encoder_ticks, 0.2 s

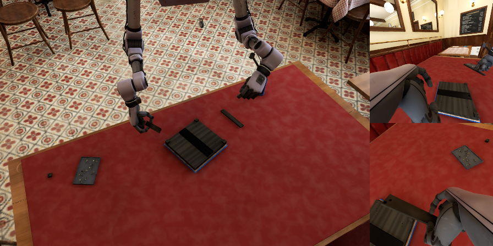R joints -1 8 99 20 -77 73, 456 -246 119, 9 74 -67, 46 -63 -63, 9, tips 15 29 109, 22 61 110, 5 44 64, -12 42 57, -28 39 52. L joints 1 17 115 58 -75 -6, 459 180 252, -9 -53 -84, -89 43 -18, 21, tips 15 -22 108, 23 -72 109, 5 -44 74, -11 -40 66, -27 -38 59. Torso joints 589. Base. Camera 1352 -247 1205, -63 12 -77, 19 98 0
2035,2138,3176,2279,1172,2883,9,15,29,109,22,61,110,5,44,64,-12,42,57,-28,39,52,2060,2240,3356,2703,1198,1978,21,15,-22,108,23,-72,109,5,-44,74,-11,-40,66,-27,-38,59,589,0,0,2048

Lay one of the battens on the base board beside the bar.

2039,2129,3189,2364,1131,2990,0,19,50,98,21,41,97,5,44,64,-12,43,57,-28,40,51,2081,2234,3300,2797,1207,1912,21,15,-21,108,23,-72,109,5,-44,74,-11,-40,66,-27,-38,59,589,0,0,2048
